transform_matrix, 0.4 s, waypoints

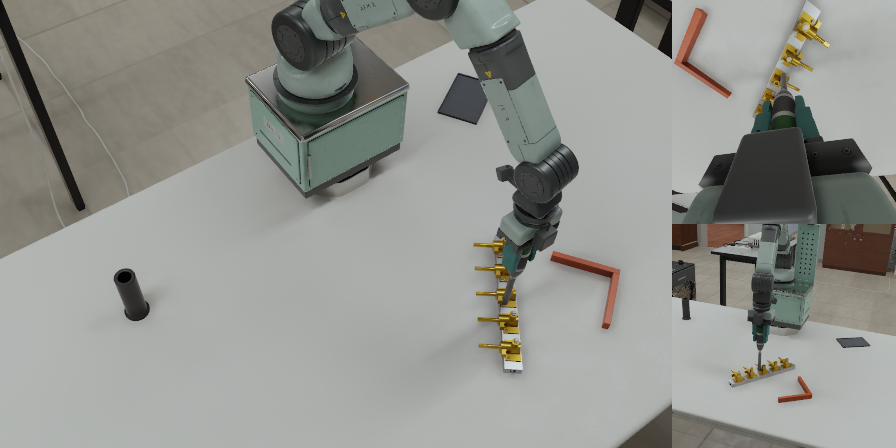R 499 57 172, 0 0 -100, 0 -100 0, 31. Camera 962 -648 1276, -50 35 -79, 57 82 0
matrix: 1.000 0.000 -0.003 0.499 0.000 -1.000 0.000 0.057 -0.003 0.000 -1.000 0.172; gripper: 0.031

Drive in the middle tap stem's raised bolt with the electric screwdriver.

matrix: 1.000 0.000 -0.002 0.497 0.000 -1.000 0.001 0.057 -0.002 -0.001 -1.000 0.166; gripper: 0.022
